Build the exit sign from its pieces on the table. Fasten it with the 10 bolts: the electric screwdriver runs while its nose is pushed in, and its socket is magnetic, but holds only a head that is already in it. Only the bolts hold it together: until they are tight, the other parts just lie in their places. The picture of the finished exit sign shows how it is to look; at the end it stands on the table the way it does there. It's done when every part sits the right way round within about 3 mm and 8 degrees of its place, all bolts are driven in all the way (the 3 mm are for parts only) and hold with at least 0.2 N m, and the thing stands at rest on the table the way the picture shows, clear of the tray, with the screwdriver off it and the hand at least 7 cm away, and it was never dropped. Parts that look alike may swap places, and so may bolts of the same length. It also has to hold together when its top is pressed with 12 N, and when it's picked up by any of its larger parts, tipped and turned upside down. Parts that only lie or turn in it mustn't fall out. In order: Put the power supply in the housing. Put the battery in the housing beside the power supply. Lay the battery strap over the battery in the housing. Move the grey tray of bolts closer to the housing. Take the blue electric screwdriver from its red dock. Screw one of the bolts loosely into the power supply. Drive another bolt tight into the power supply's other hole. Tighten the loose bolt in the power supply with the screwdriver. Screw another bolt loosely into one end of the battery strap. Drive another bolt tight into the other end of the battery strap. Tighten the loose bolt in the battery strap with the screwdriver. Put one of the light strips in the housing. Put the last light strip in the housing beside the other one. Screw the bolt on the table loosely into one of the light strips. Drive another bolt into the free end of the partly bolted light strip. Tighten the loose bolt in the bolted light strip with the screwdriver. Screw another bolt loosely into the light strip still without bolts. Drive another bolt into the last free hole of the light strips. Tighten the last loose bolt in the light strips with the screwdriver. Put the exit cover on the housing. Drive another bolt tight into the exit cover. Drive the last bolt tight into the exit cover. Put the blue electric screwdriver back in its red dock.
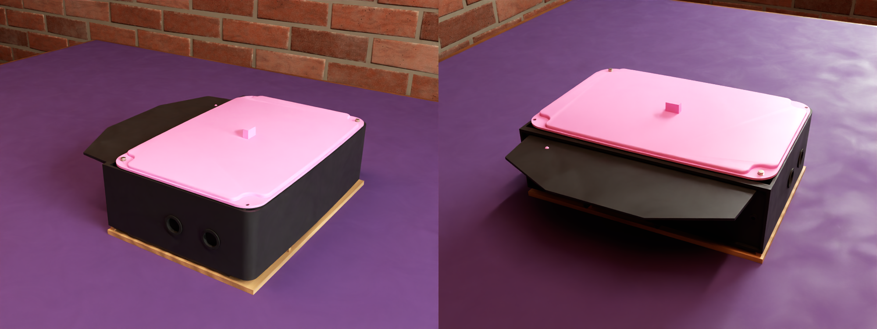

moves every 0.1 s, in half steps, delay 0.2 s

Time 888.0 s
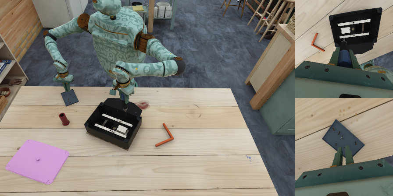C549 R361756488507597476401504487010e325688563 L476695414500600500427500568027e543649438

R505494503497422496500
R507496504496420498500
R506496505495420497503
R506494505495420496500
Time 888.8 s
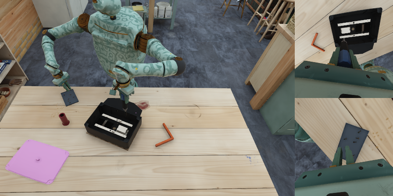C549 R363755489531595494469504405009e325687559 L476695414500600500427500568027e543649438

R500530504495432497500
R500540504496452498500
R499536502498480499500
R501524503500496500500
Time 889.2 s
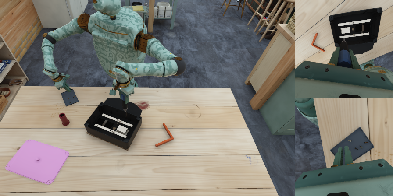C549 R362760489533594506518501402007e327691554 L476695414500600500427500568027e543649438

hold
R500500500499500502500
hold
hold
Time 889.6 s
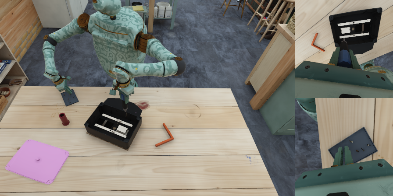C549 R362763489532594507520501402007e328692553 L476694414500600500427500568027e543649438

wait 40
R501506503
R501516503
R502522501
R500522500500498500500
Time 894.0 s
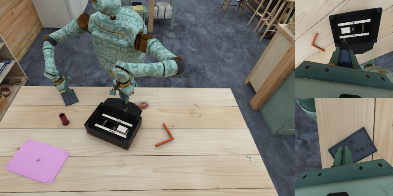C549 R363765489532594507520500402007e328693553 L476695414500600500427500568027e543649438

R500516500
R500510500
R502506501
hold
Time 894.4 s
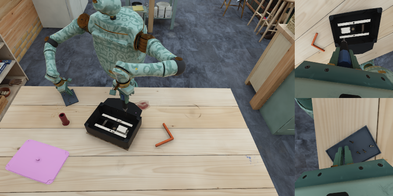C549 R363769489532594507521501402007e329695552 L476695414500600500427500568027e543649438

hold
R502502501500500500497
hold
R501502503
hold
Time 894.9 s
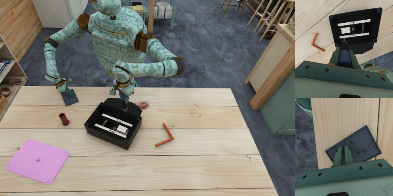C549 R363769489532595507521501402000e329695552 L476695414500600500427500568027e543649438

R500502500500500500497
hold
hold
R502502501500500500504
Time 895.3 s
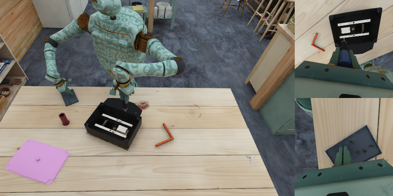C549 R363769489532594507521501402002e329695552 L476695414500600500427500568027e543649438

hold
hold
hold
hold
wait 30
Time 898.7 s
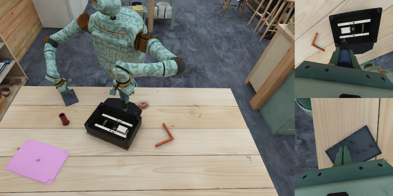C549 R363769489532595507521501402002e329695552 L476694414500600500427500568027e543649438

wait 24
R502496501 L490496506500506500500
R502482501501504498500 L468494520500520500500
R504470497504520497500 L444492533500534500500
R513468491509548495500 L425490543500546500500
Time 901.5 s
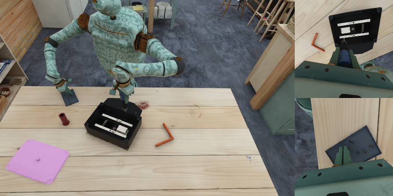C549 R363768489532594507520501402002e329695553 L474694415500600500430500571027e541648437

R523472485515568492500 L414490552500554500500
R525476481519576489500 L412490552500556500500
R525480481520578487500 L412490552502556501500
R524482483520578486500 L411494554502556501500
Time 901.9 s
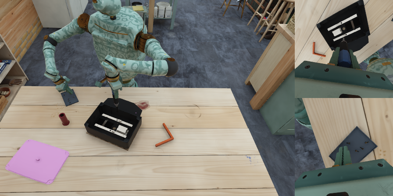C549 R367761486539592500474511404002e328692553 L455693426501600500464501593027e526646432

R526482484521576484500e495490502 L413494555501556503500
R527480482525574481500 L414492553499556502500
R525480481526572479500 L412492552500556500500
R525480481527572477500 L407492552502556501500e398512503
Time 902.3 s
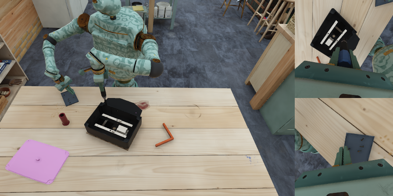C549 R372758483546588491432528432002e327690554 L437692437500600501502499600027e506646429

R524480483529572477500 L405490553501556503500
R524480483530570475500 L409490553501556503500
R526478484531570473500 L410490552499556502500
R524480483534568472500 L409492549499556502500e401520534
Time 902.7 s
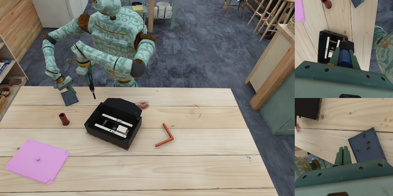C549 R378754478553583482415551484002e326690554 L417690449500600501543499590027e484648431

R522480482536566468500 L418492544501550503500
R522480482536564467500 L438494536501540503500
R524482483536564467500 L462494523499526502500
R525480481537562465500 L486494511
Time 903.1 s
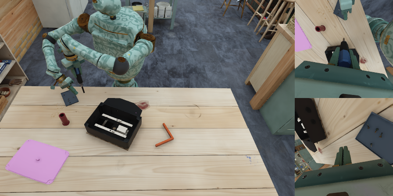C549 R383749474560575472440566546002e326689554 L397689460500600502577499564027e465651439

R523480480538560463500 L498496504
R521480479541558462500
R523480480542556460500
R523480480541554458500
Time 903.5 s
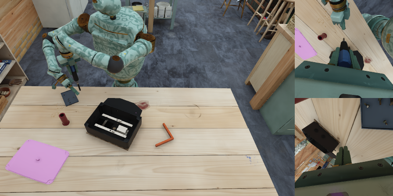C549 R388745470565568465482559579002e326689553 L395689462500600501580499560027e463651440

R522478482542552456500
R523476485544552455500
R520480486540546459500e497492492
R516484490532534467500
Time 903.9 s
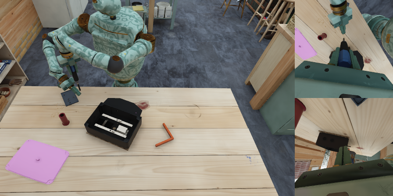C549 R393740464570557456538522590002e327689552 L395689462500600501580499561027e463651440

R512490495520520478500
R505496498509508491500
hold
hold
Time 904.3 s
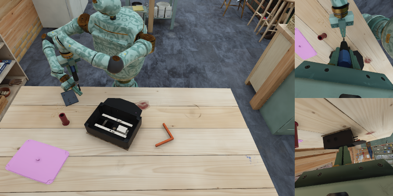C549 R396738463571552453555500583002e326688551 L395689462500600501580499561027e463651440

L500498500
hold
hold
R502498501
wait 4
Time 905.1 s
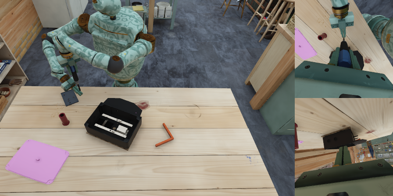C549 R396738463571552453555500583002e326688551 L395689462500600501580499561027e463651440

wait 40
L502502501
L502510501
L502520501
L502526501
L501524503
L502516501
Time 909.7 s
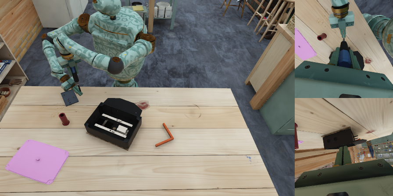C549 R396738463571552453555500583002e326688551 L395693462500600501580499560027e463654440

L502508501
L502504501
L502500501500510500500
L502500501500524500500
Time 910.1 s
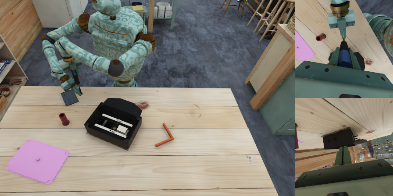C549 R396738463571552453555500583002e326688551 L395696462500600501580499561027e463657440

L501500503500534500500
L499500502500536500500
L499498502500536500500e494520504
L501498503500536500500
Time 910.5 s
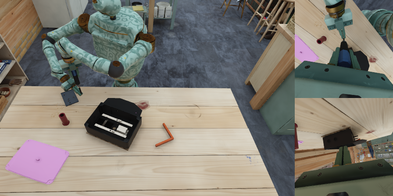C549 R396738463571552453555500583002e326688551 L395697462500600501591499541027e463659440

L502500501500536500500
L502500501500536500500
Le500496500
L501498503500494500500
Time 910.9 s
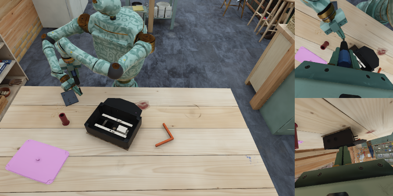C549 R396738463571552453555500583002e326688551 L395697462500600501598500518027e462663440

R502498501500500500490 L502498501500482500500
hold
hold
R499498502498500499504
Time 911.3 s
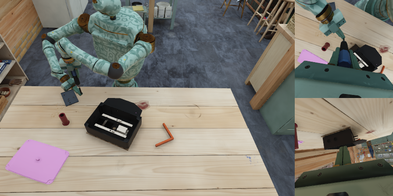C549 R396738463571552453555500583002e326688551 L395697462500600501598500520027e462661440

hold
hold
hold
hold
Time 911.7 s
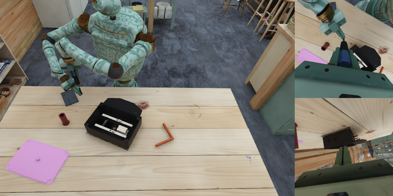C549 R396738463571552453555500583002e326689551 L395697462500600501598500520027e462661440

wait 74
R502498501500500500514
R502498501500500500507
hold
hold
hold
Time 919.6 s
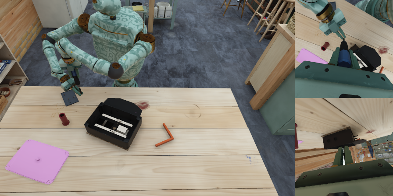C549 R396738463571552453555500583008e326688551 L395697462500600501598500520027e462661440

hold
R500500500 L500496500
L500488500
L502480501500498500500
R492494507 L513480495500480500500
R481486515 L528486485500458500500
R466486523492494512500 L542498474500438500500
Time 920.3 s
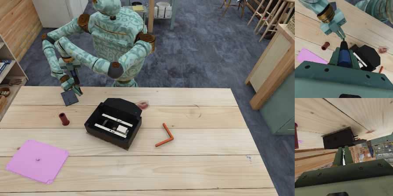C549 R395738463572552453555500584008e326688552 L395695462500600501597500523027e463658439

R455490529481486529500 L553508468500424500500
R453502528473476542500 L557512466500418500500
R455514523465468552500 L558512464501418498500
R457522519465464557500 L556512463501418498500e562484482
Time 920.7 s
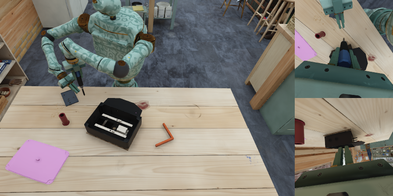C549 R386736469565559453544520587008e324684559 L406696454499600501569500573027e476653433

R457522519468462556500 L553512464500418500500
R457522519470458557500 L553512464500416500500
R459520520474456558500 L557510466500416500500
R457520519477454556500 L557510466498418499500
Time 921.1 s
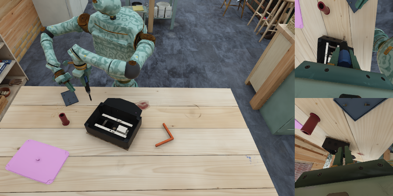C549 R376741473550573454502553585008e323681563 L419699446499600501512499599027e490649430

R455522520480452555500 L557512466498418499500
R456522521482452554500 L555516465500418500500
R458522522486450556500 L553520464500418500500e554500500
R458522522491448556500 L539530475500440500500
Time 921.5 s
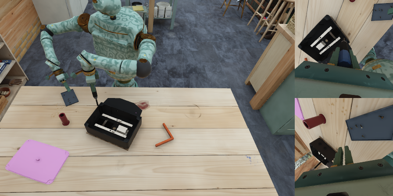C549 R368746477536583456455556570008e323679565 L430702438499600500458500591027e504645429

R456520521494446553500 L520540486500468500500
R456520521497444552500e498490499 L507530495
R457522524499444551500 L502510501500498500500
R461534521502448546500
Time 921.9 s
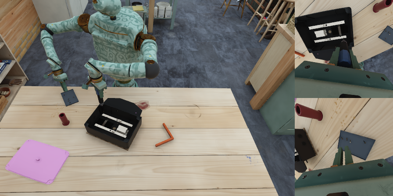C549 R358750482517591461414532539008e322678566 L437710433500600500427500568027e509649428

R464550518504456538500
R476550513504472524500
R490536506502488510500
R499520502
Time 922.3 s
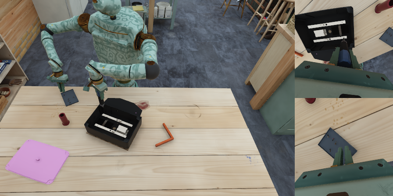C549 R350759486501594466400502504008e323680565 L437711433499600500427500568027e509649429

R502506501
hold
hold
hold
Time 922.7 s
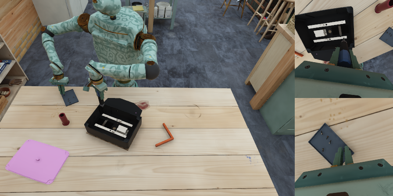C549 R349763486500594467400500501008e323681564 L437711433499600500427500568027e509649429

hold
hold
hold
hold
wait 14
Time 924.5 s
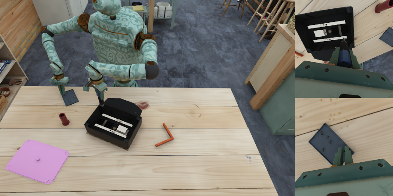C549 R349763486500594467400500501008e323681564 L437711433499600500427500568027e509649428

hold
hold
hold
hold
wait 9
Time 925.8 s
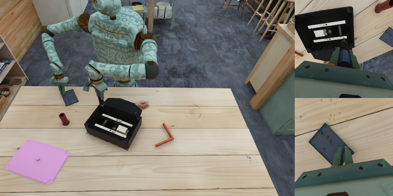C549 R349763486500594467400500501008e323681564 L437711433499600500427500568027e509649428

hold
hold
hold
hold
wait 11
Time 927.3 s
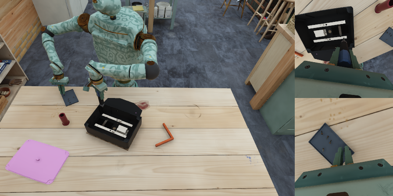C549 R349763486500594467400500501008e323681564 L437711433499600500427500568027e509649428

hold
hold
hold
hold
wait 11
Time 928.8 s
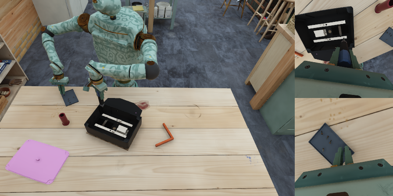C549 R349763486500594467400500501008e323681564 L437711433499600500427500568027e509649428

hold
hold
hold
hold
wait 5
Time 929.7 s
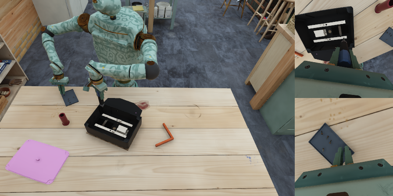C549 R349763486500594467400500501008e323681564 L437711433499600500427500568027e509649428

hold
hold
hold
hold
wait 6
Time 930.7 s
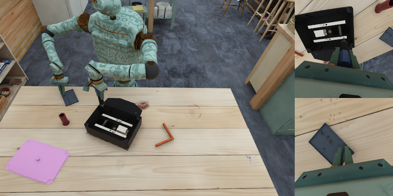C549 R349763486500594467400500501008e323681564 L437711433499600500427500568027e509649428

hold
hold
hold
hold
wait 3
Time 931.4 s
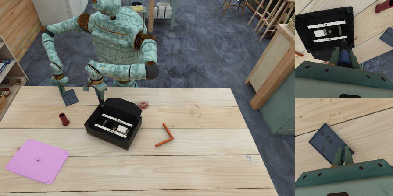C549 R349763486500594467400500501008e323681564 L437711433499600500427500568027e509649428

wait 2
L499500502
L501510503
L501518503
L502520501
L502518501
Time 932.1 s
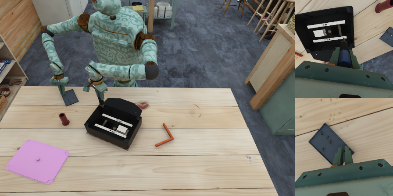C549 R349763486500594467400500501008e323681564 L437713434499600499427500568027e509650428

L501514503
L501508503
hold
L502500501
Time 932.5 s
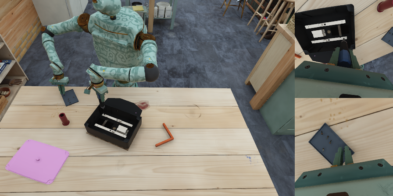C549 R349763486500594467400500501008e323681564 L437717434499600500427500568027e509653428

hold
L500498500
hold
hold
hold
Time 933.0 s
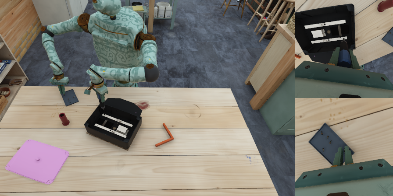C549 R349763486500594467400500501008e323681564 L437717434499600500427500568027e509653428

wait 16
L502500501
L502504501
L502504501
L502502501
L499502502
L497502501
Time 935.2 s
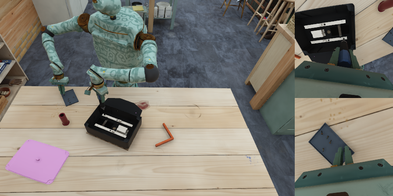C549 R349763486500594467400500501008e323681564 L438718433499600499427500568027e509653428

L496500500
hold
hold
hold
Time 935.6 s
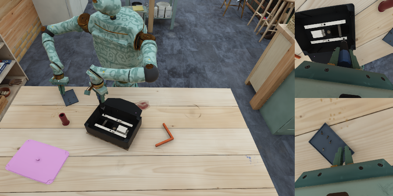C549 R349763486500594467400500501008e323681564 L437718434500600500427500568027e508653428

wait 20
L502502501
L504504502
L503508504
L501512503
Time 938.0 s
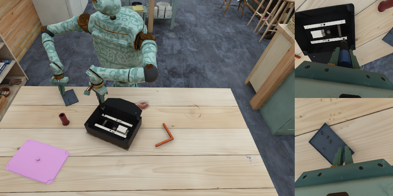C549 R349763486500594467400500501008e323681564 L437718434500600500427500568027e509654428

hold
hold
L502508501
hold
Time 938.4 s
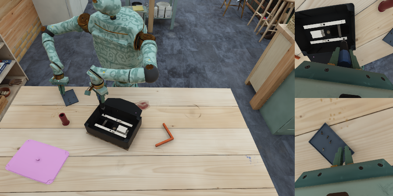C549 R349763487500594467400500501008e323681564 L437719434499600499427500568027e509654428

hold
hold
hold
L502506501
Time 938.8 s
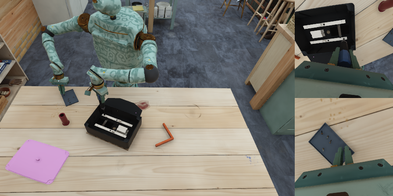C549 R349763487500594467400500501008e323681564 L437719434499600499427500568027e509654428

hold
hold
hold
hold
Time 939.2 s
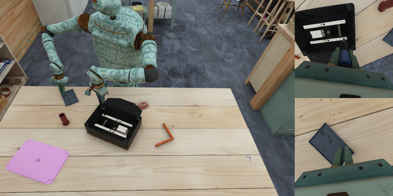C549 R349763487500594467400500501008e323681564 L437720434499600499427500568027e509654428

L502502501
L502498501
L502498501
L502498501
